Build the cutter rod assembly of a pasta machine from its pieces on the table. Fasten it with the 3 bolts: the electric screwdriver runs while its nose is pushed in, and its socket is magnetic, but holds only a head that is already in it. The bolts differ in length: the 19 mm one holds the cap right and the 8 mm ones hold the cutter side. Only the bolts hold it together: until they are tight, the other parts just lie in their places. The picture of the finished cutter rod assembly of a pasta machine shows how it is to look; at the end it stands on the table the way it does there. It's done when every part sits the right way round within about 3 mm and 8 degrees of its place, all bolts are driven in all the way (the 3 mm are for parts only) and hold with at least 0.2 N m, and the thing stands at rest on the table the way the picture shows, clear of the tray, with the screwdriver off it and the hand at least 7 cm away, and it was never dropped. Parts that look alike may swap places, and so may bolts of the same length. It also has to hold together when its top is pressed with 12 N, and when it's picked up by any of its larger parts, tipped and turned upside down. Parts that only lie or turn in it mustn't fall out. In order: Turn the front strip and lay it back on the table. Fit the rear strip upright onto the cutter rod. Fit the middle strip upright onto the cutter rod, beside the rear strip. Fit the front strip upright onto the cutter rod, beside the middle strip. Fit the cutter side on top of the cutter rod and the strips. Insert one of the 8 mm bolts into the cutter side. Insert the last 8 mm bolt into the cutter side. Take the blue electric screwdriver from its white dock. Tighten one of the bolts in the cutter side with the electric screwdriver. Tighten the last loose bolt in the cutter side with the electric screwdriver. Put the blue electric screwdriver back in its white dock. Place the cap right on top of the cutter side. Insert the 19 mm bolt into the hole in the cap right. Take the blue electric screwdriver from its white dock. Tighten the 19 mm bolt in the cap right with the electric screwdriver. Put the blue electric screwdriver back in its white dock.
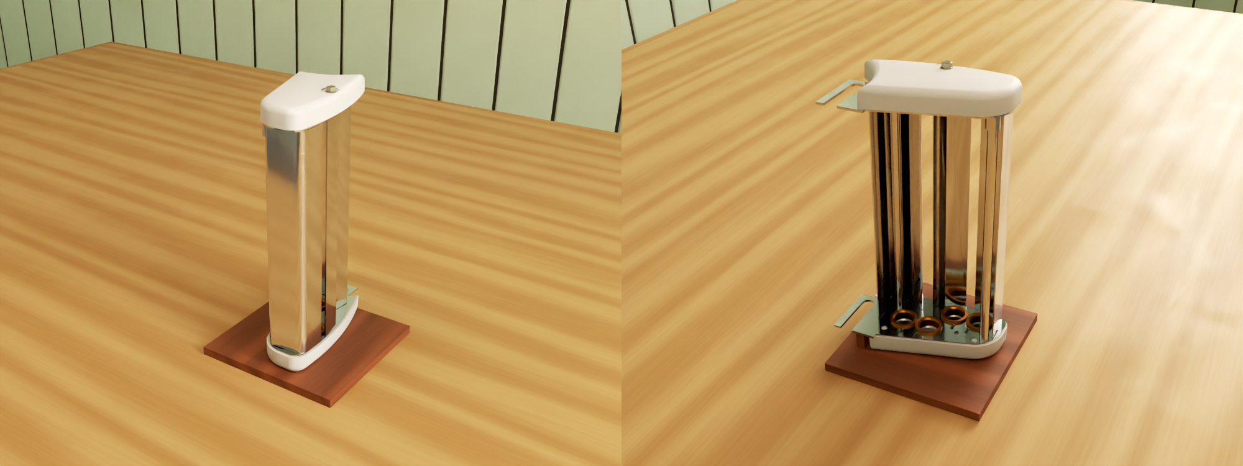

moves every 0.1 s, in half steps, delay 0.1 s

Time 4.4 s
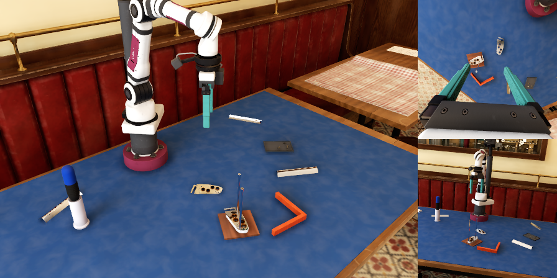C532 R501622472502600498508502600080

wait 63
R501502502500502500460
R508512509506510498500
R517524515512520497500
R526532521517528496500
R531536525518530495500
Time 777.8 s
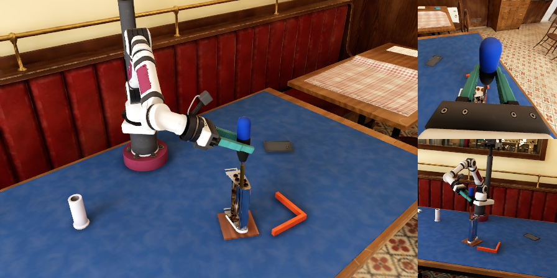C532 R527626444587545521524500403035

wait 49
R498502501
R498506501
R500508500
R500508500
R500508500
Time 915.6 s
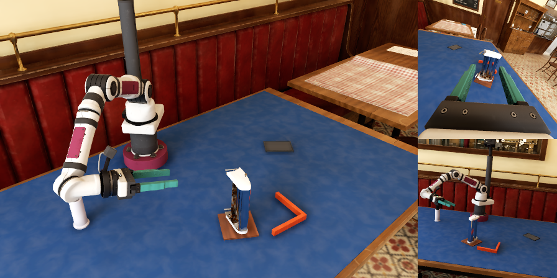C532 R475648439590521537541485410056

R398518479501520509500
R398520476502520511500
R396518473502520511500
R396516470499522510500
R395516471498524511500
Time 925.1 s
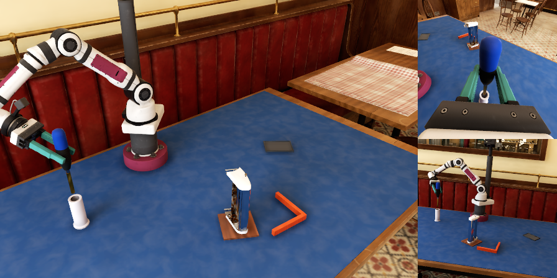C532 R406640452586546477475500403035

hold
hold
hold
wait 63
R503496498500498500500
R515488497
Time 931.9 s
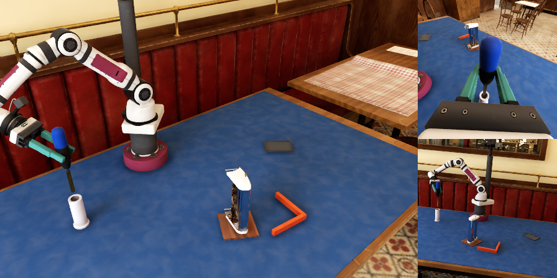C532 R406639452586545477475500403035

R532480498502494499500
R563476497502490499500
R588476495502486499500
R604476494502486499500
R609476495502484499500
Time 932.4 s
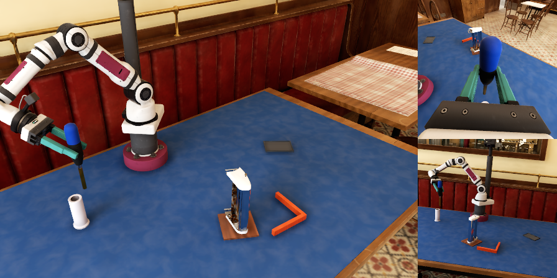C532 R418635451588545484481501402035

R610476500501486497500
R608476504501486497500
R606476505499486498500
R607476506500488500500
R609474505500488500500
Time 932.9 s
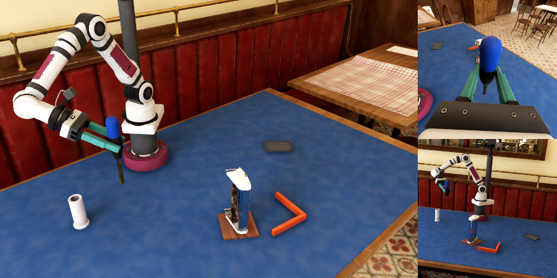C532 R446629451589545495494502400035

R609472502499488498500
R610472500501490497500
R610474500501490497500
R610478500500490500500
R607478499500488500500
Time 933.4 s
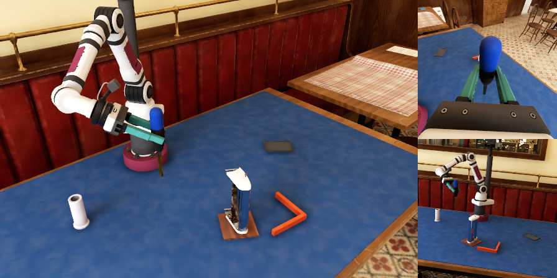C532 R474623452589545505504502400035

R609480498500488500500
R609480498499490498500
R607480499499490498500
R605480500499490498500
R608480504499490498500
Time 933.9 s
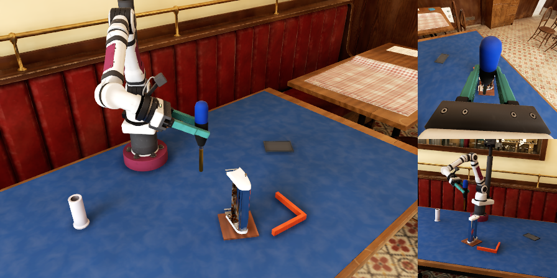C532 R503619451587546514515502401035

R607480506498492497500
R595482510497492495500
R578486509
R551498505498498497500
R527510501499498498500
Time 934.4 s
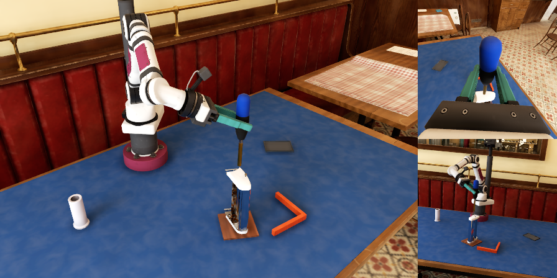C532 R528615453587546521523500403035

R510508501
hold
hold
R500500500
hold
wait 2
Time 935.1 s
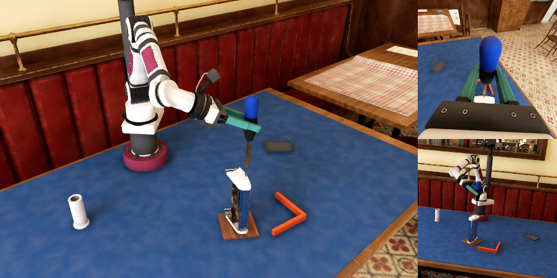C532 R531616453587545521524500403035

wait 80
R499500498
R497506499
R496514498
R494518499
R496518498
R497516499
R499514498
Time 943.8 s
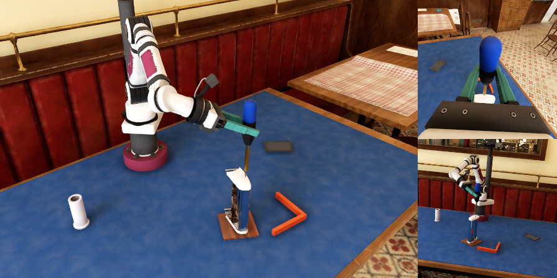C532 R530620453587545521524500403035

hold
hold
hold
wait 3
R498500501
hold
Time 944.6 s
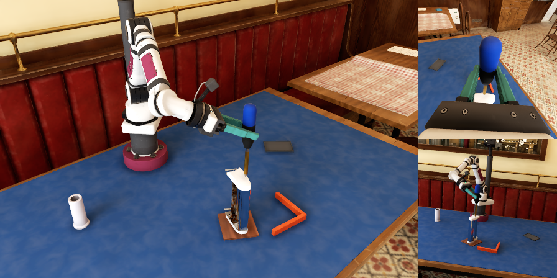C532 R530622453587545521524500403035

hold
hold
R501500502
hold
R500502500
hold
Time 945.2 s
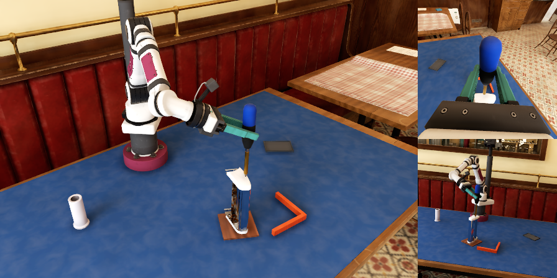C532 R530622453587545521524500403035

R500502500
hold
hold
hold
hold
hold
hold
hold
hold
hold
hold
hold
hold
R500500500
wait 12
R500496500
R500494500
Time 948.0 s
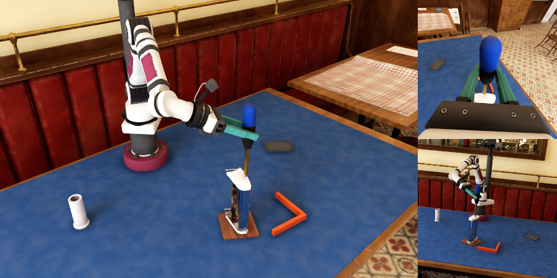C532 R530622453587545521524500403035

hold
hold
hold
hold
hold
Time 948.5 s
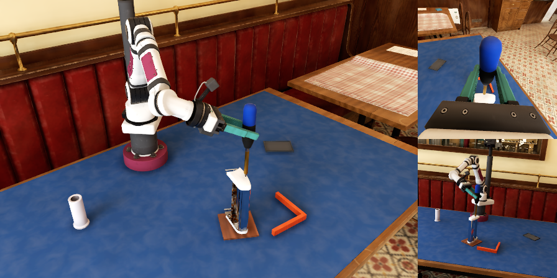C532 R530622453587545521524500403035

hold
hold
hold
hold
R500500500
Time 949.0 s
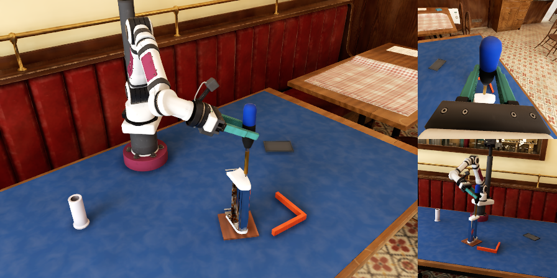C532 R530622453587545521524500403035

hold
R500502500
hold
hold
hold
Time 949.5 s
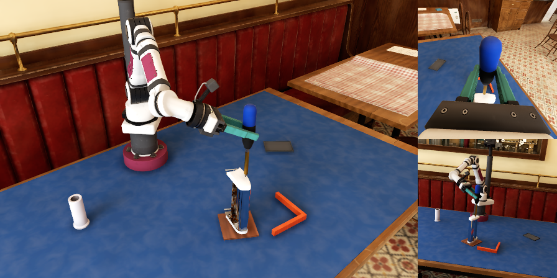C532 R530622453587545521524500403035

R498500501
R498502501
R499502498
R499504498
hold
R500502500
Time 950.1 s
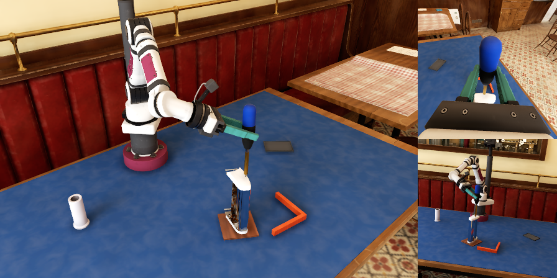C532 R530622453587545521524500403035

R500500500
hold
hold
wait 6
R500500500
hold
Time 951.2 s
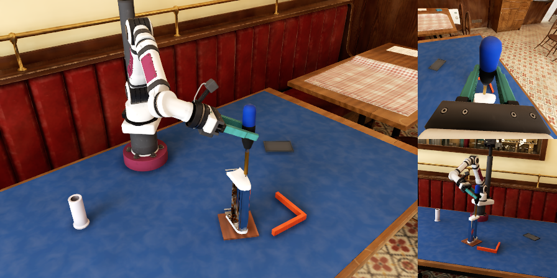C532 R530622453587545521524500403035

hold
hold
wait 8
R500496500
hold
R503494501
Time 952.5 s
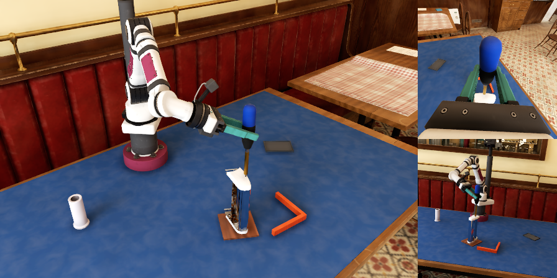C532 R530622453587545521524500403035

hold
hold
hold
hold
hold
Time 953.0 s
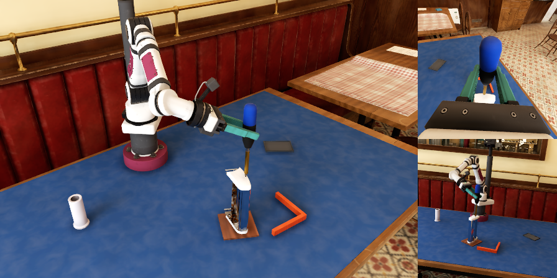C532 R531622453587545521524500403035

hold
R500500500
hold
R500502500
hold
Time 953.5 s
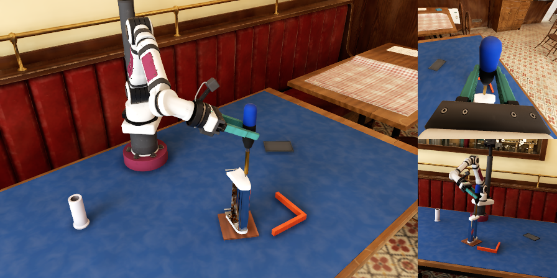C532 R531622453587545521524500403035

hold
R500500500
hold
hold
hold
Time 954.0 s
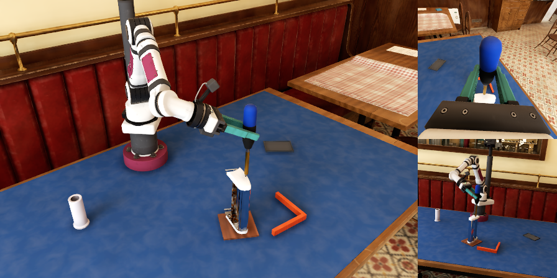C532 R531622453587545521524500403035

R500498500
hold
hold
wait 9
R500500500
hold
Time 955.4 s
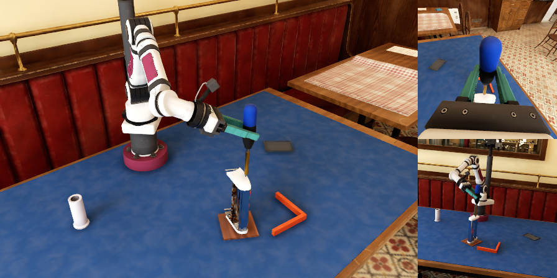C532 R531622453587545521524500403035

hold
hold
hold
hold
hold
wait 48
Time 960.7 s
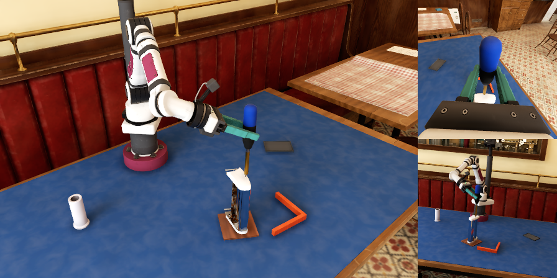C532 R531622453587545521524500403035

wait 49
R497498499
hold
R496498498
hold
hold
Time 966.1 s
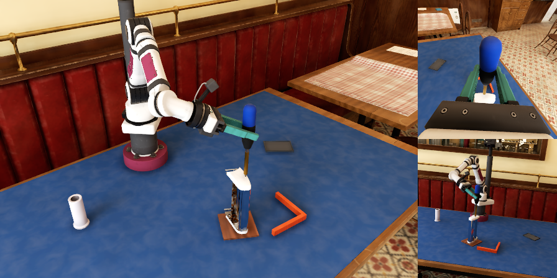C532 R530622453587545521524500403035

hold
hold
hold
hold
hold
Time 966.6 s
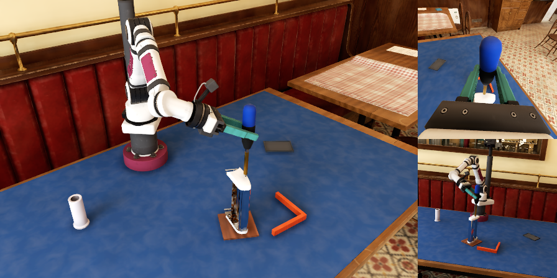C532 R530622453587545521524500403035

hold
hold
hold
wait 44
R500498500
R500492500
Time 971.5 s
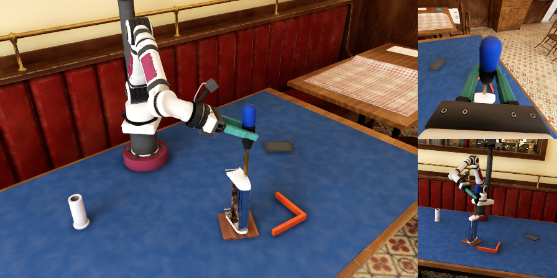C532 R530622453587545521524500403035

R501486502
R504480502
R507482503
hold
hold
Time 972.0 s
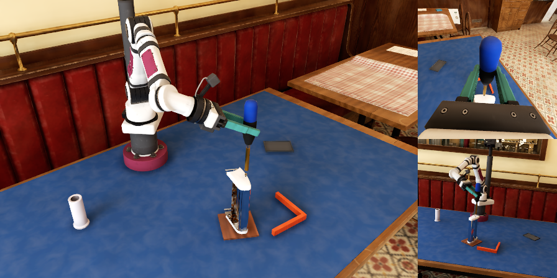C532 R531619453587545521524500403035

hold
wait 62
R499504498
R496510498
R496512498
R497510499
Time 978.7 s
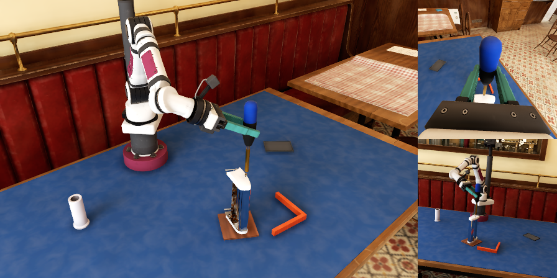C532 R531620453587545521524500403035

R500506500
R500502500
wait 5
R500500500
hold
hold
R498500501
hold
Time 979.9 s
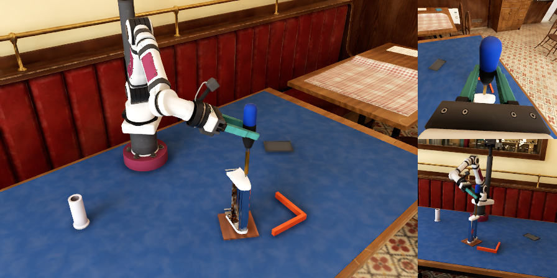C532 R531622453587545521524500403035

R500500500
hold
R500502500
hold
hold
R500500500
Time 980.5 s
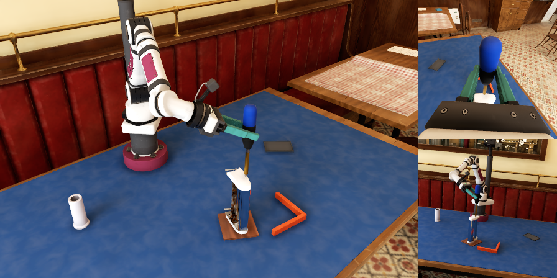C532 R531622453587545521524500403035

hold
hold
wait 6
R500500500
R500502500
hold
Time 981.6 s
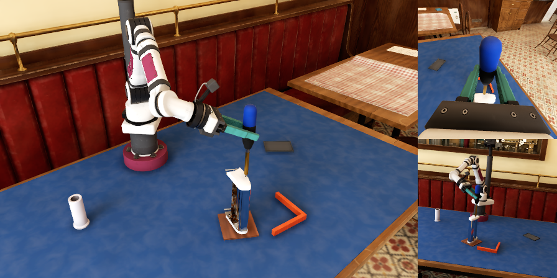C532 R531622453587545521524500403035

hold
R500500500
hold
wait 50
R500504500
R500506500
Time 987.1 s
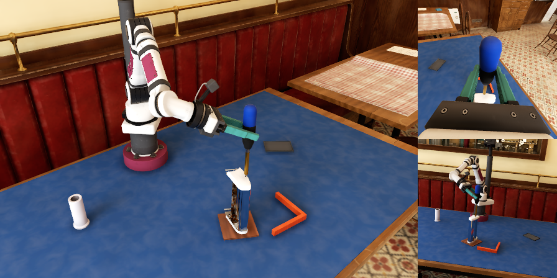C532 R531622453587545521524500403035

R500508500
R500508500
hold
R500506500
R500508500
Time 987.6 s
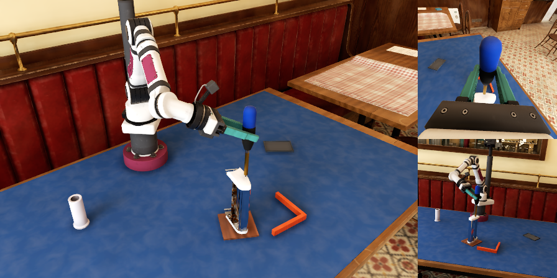C532 R530623453587545521524500403035

hold
R500508500
hold
R503508501
R503510501
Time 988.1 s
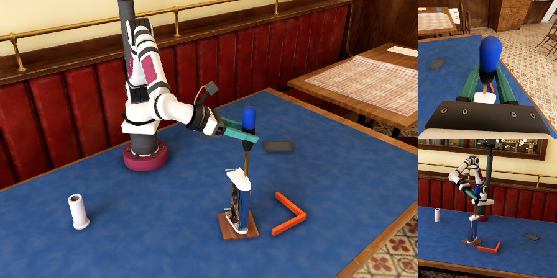C532 R530624453587545521524500403035

hold
hold
R500510500
hold
hold
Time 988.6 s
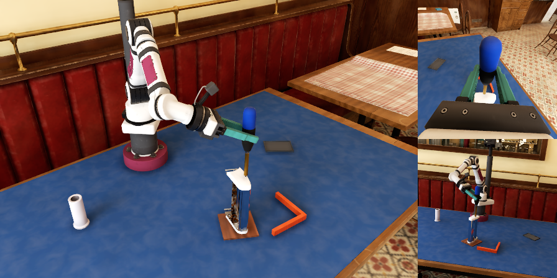C532 R530624453587545521524500403035

R503510501
hold
hold
R500510500
R500512500
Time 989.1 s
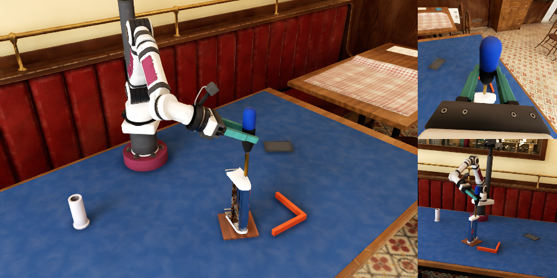C532 R530624453587545521524500403035

hold
hold
hold
hold
hold
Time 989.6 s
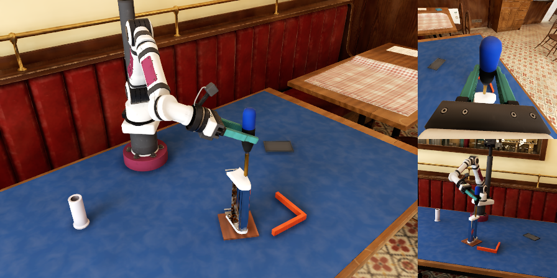C532 R530625453587545521524500403035

R503512501
hold
hold
hold
hold
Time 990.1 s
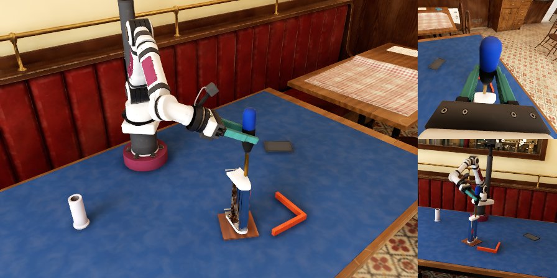C532 R530625453587545521524500403035

hold
hold
hold
R501512502
hold
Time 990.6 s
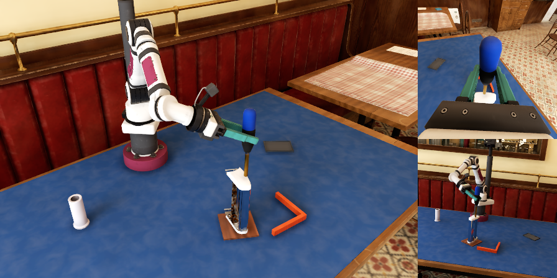C532 R530625453587545521524500403035

hold
hold
hold
hold
hold
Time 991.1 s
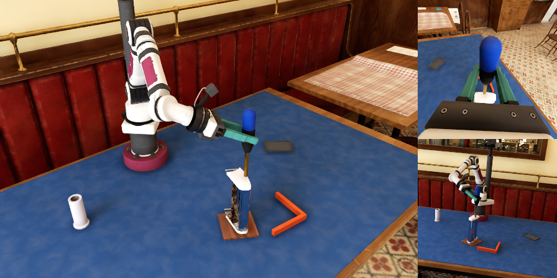C532 R530625453587545521524500403035

R502512499
hold
hold
hold
hold
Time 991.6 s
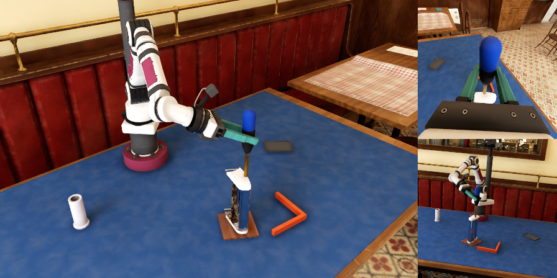C532 R530625453587545521524500403035

R501510502
hold
hold
hold
hold
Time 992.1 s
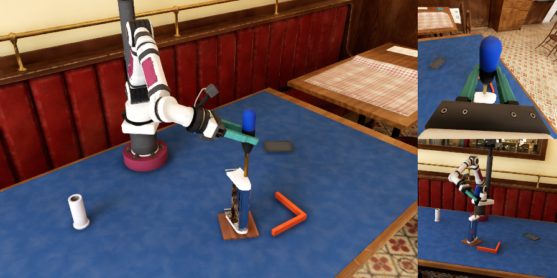C532 R530625453587545522525500403035

hold
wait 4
R503504501
R500498500500502500500
R494498499501502494500
R489500498502500489500
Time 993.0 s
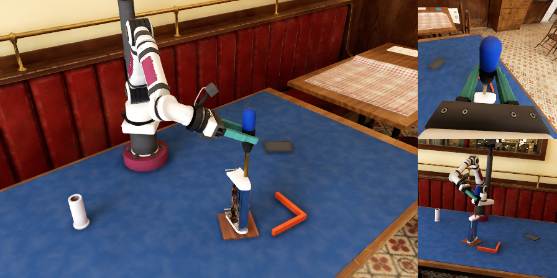C532 R530625453587544521523500403035

R485500495504500488500
R485502495505500485500
R485504495505500485500
R483502497505500485500
R482502495505500485500
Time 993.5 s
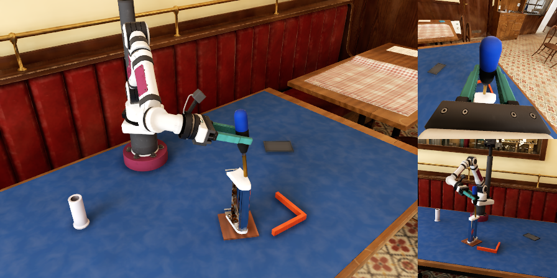C532 R526624452592533522524499403035

R482504495505502482500
R483504497505500485500
R483504497505500485500
R485506495503500486500
R486504497504500488500
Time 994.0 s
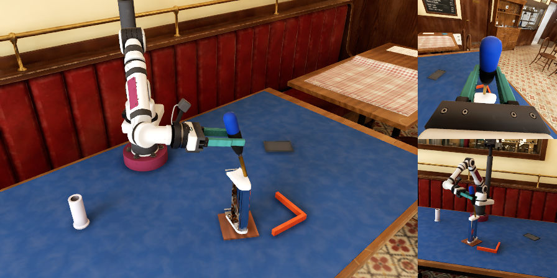C532 R523624451595520523523499403035

R492502498502500492500
R497498499
R506492501501500504500
R511486502498500508500
R511480502498500508500
